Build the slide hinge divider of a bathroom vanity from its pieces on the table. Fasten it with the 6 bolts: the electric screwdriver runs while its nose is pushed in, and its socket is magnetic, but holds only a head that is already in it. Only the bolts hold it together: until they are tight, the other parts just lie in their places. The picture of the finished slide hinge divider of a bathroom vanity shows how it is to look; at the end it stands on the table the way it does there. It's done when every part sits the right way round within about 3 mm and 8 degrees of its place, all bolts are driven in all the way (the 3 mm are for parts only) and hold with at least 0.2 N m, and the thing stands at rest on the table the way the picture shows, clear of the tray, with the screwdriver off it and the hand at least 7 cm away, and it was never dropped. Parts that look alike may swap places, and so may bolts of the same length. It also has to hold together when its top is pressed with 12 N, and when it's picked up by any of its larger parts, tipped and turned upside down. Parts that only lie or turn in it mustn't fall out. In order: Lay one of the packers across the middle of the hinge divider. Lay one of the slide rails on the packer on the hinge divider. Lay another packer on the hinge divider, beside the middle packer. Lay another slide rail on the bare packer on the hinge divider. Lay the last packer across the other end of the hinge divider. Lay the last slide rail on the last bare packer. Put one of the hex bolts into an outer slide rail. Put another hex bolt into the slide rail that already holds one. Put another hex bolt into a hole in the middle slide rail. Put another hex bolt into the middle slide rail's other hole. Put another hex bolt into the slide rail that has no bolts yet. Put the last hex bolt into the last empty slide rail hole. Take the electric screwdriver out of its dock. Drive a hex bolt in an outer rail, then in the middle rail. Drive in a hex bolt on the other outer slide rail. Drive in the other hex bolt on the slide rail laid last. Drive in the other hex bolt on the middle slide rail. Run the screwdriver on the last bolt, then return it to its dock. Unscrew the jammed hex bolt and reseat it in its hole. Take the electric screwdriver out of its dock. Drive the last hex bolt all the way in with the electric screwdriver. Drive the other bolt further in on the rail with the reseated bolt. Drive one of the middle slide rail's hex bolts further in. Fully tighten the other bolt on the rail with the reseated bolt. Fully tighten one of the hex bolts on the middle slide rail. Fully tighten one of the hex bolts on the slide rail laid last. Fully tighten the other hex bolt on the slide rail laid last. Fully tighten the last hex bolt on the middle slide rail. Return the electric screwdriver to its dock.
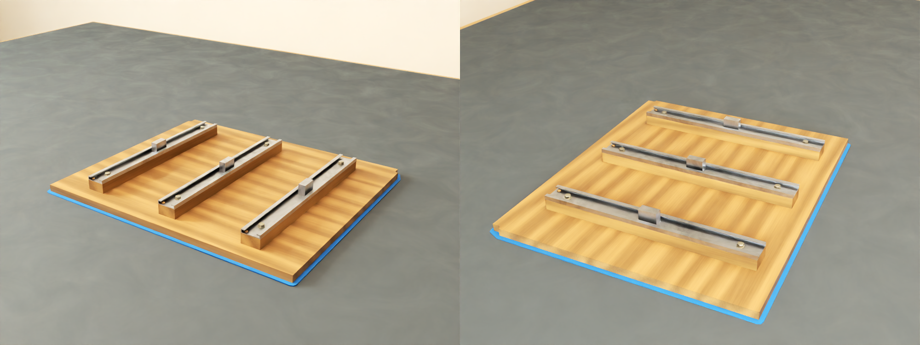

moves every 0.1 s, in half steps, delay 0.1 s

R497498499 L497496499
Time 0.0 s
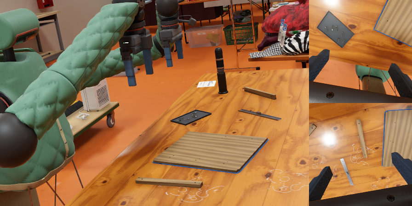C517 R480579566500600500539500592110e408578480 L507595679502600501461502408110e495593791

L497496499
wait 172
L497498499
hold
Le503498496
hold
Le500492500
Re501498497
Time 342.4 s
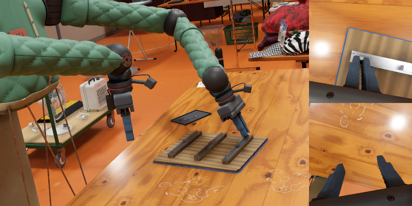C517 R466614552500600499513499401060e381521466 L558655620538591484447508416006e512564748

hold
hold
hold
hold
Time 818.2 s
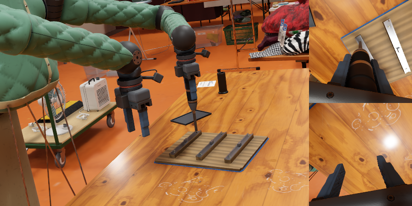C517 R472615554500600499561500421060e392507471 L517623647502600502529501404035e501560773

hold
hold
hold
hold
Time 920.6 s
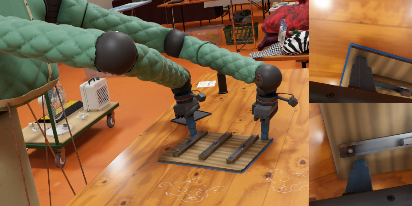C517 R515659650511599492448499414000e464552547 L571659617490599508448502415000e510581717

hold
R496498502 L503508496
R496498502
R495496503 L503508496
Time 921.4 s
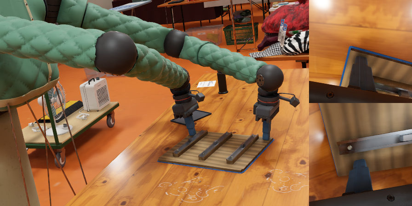C517 R514659650511599492448499414000e464552547 L572659616490599508448502415000e510581716

R496498502 L503508496
R496498502 L503508496
R496498500 L504508498
R496498500 L504508498
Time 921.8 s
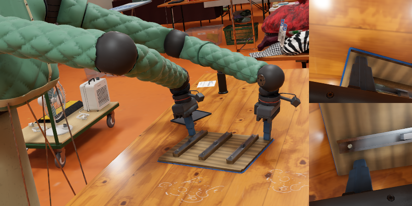C517 R514659651511599492448499414000e464552547 L573659616490599508448502415000e510581715

hold
hold
hold
hold
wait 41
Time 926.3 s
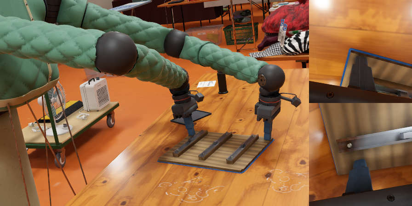C517 R513659651511599492448499414000e464552547 L573659616490599508448502415000e510581715

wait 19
R497490499 L499500498
R497478499 L499488498
R497464499e503480496 L497470499
R495454498 L497452499
R493446499 L497442499
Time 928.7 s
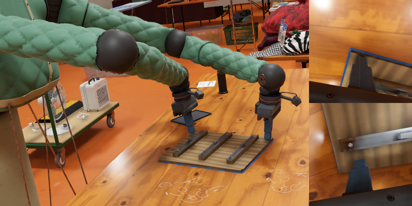C517 R514654651511599492448499414000e465547546 L574656616491599508448502415000e511579716

R494448501 L496444500e511478490
R497452499 L496450500
R500458500 L497460499
R500470500 L499472498
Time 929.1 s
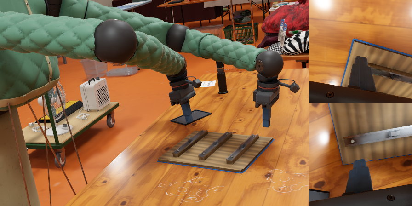C517 R513644651511599492448499414000e465542544 L573646616491599508448502414000e513575719

hold
hold
hold
hold
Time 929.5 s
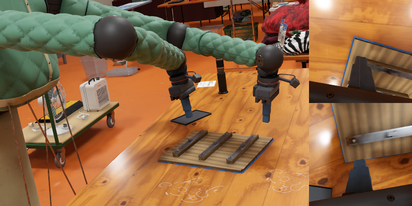C517 R513642651511599492448499414000e465541544 L574644616491599508448502414000e513574719

hold
hold
L497496499
hold
hold
R497496499
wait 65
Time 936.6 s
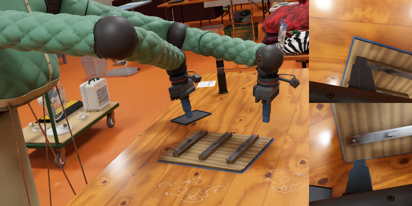C517 R513641651511599492448499414000e465541544 L574644616491599508448502414000e513574719

hold
hold
hold
hold
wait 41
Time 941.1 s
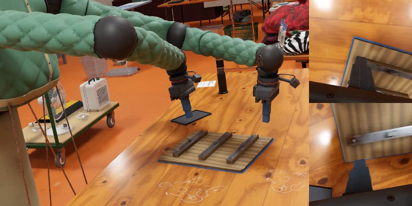C517 R513641651511599492448499414000e465541544 L574644616491599508448502414000e513574719

hold
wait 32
R496486497
R496466493
R492456471503500501500
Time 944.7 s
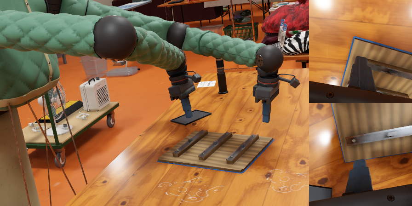C517 R513640651511599492448499414000e465539543 L574644616491599508448502414000e513574719

R482464438504500503500e477478442
R477478411502500504500
R474490401502500504500
R472496397503500505500 L496484500
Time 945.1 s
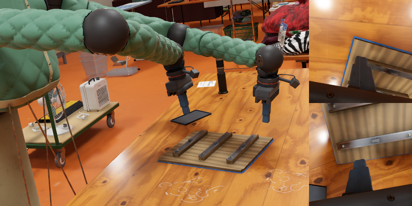C517 R510634637510599494448500414000e458534527 L573644616491599508448502414000e513575719

R470500396503500505500e446498415 L491466505500502500500
R471498400503500505500 L474456515499506498500
R474496401503500505500 L445462533496510497500e493492548
R474494401503498505500 L423478546495516496500
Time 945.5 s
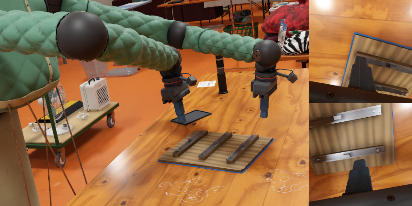C517 R504634615506600496448500414000e445532509 L570637618492599508446502416000e512573727

R474494401502498504500 L413492553495518496500
R474498401503500505500 L408502553496518497500
R478498399e438494440 L409500551496518497500
R480498407502500504500 L410498548495518496500e477502570
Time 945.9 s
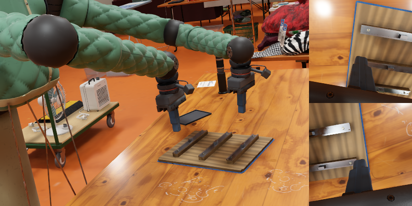C517 R499633594503600498449500414000e430530494 L551636630496600505435501424000e507574746

R483498419502500504500 L407502552495518496500
R486498437502500504500 L408502553495520496500
R487498457 L409506551496520497500
R491496469501500502500 L422516544496516497500
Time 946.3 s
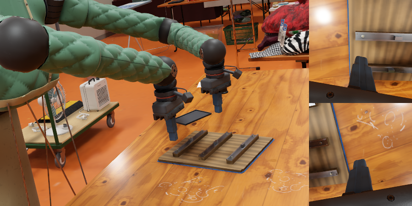C517 R496634579501600500449500414000e422529487 L535637639500600502427502432000e502573760

R494498480 L439530534496512497500
R495498487 L462538522499508498500e488510515
R495498489 L479534508
R495498489 L492526502
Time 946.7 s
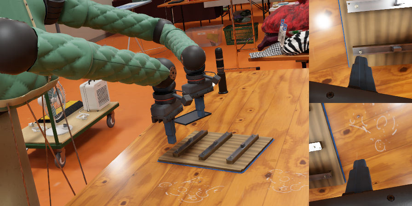C517 R495633574500600500449500414000e418529484 L522642647503600500420502439000e497574770

L496516500
L497510499
L497508499
L497506499
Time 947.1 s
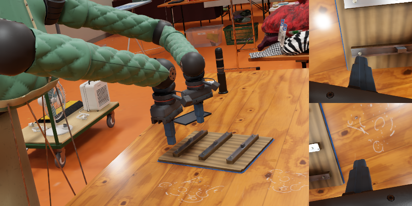C517 R494633573500600500449500414000e417529484 L521648647503600500420502440000e496576770

hold
hold
hold
hold
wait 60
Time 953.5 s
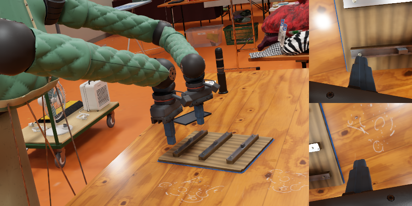C517 R494633573500600500449500414000e417529484 L521648647503600500420502440000e496576770

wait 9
L497500499
L498504501
L498508501
L498508501
L497508499
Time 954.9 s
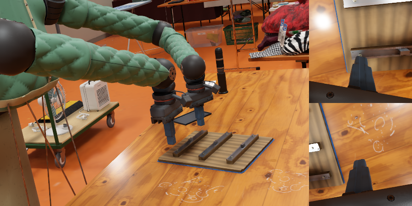C517 R494633573500600500449500414000e417529484 L521650647502600500420502440000e496577770

L496508497
L496508497
L497508499
L498504501
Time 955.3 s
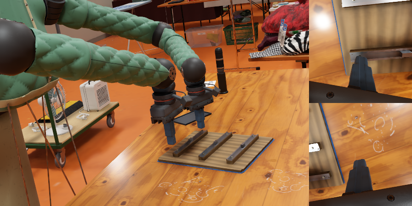C517 R494633573500600500449500414000e417529484 L521652647502600500420502440000e495578769

L498502501
L498502501
L497502499
L497502499
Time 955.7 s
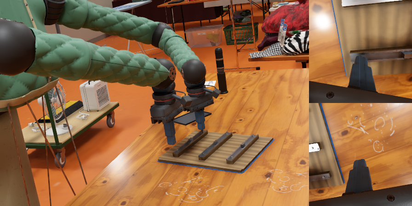C517 R494633573500600500449500414000e417529484 L521654648502600500420502440000e495578769

hold
L497500499
L498502501
L498502501
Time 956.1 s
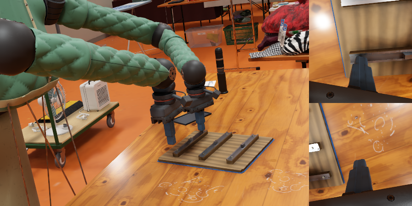C517 R494633573500600500449500414000e417529484 L521655647503600500420502440000e495579769

L499498498
hold
hold
hold
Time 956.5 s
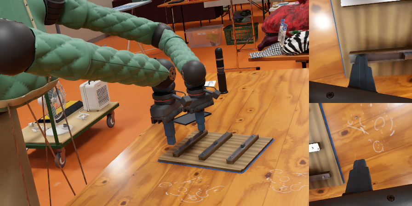C517 R494633573500600500449500414000e417529484 L521655647502600500420502440000e495579769

hold
hold
L498496501
hold
